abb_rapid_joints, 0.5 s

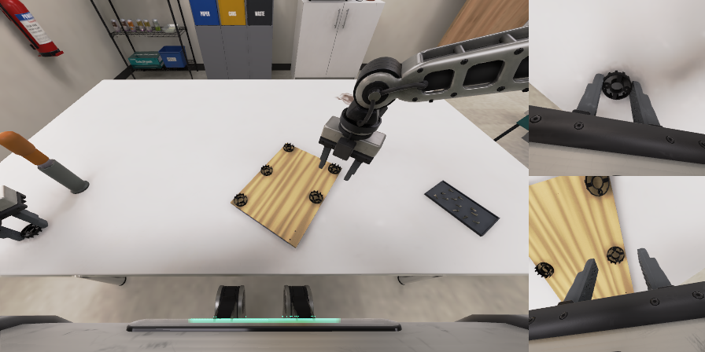R joints 116 42 -126 114 -78 67 99, 401 -179 112, 0 0 -100, -58 -81 0, 56. L joints 93 98 -115 85 -88 68 31, 285 598 13, 0 0 -100, 69 -72 0, 37. Torso joints 345. Base. Head 0 52. Camera 115 0 451, 62 0 -79, 0 -100 0
T_ROB_R: MoveAbsJ [116.2,41.9,-125.8,113.8,-78.5,66.8,99.1], vmax, fine, tool0;
T_ROB_R: g_MoveTo 56.4;
T_ROB_L: MoveAbsJ [93.5,97.6,-115.3,84.9,-88.3,68.3,31.0], vmax, fine, tool0;
T_ROB_L: g_MoveTo 37.3;
Set_torso [344.5];
Set_base [0.0,0.0,0.0];
Set_head [-0.1,52.0];

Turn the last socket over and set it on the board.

T_ROB_R: MoveAbsJ [114.6,48.4,-123.0,114.1,-73.3,60.9,106.1], vmax, fine, tool0;
T_ROB_L: MoveAbsJ [94.4,98.8,-112.1,86.1,-88.3,72.6,31.4], vmax, fine, tool0;
T_ROB_L: g_MoveTo 27.1;
Set_base [-0.2,0.0,0.0];
Set_head [0.0,51.9];
